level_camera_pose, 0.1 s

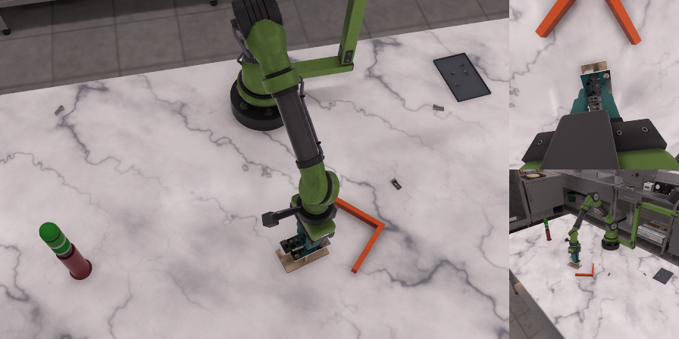R 112 1027 436, 0 100 0, 43 0 -90, 27. Camera 1096, 0 86 50, 100 0 0
R528757359500600500543500410027

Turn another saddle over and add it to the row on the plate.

R528757359500600500543500410042
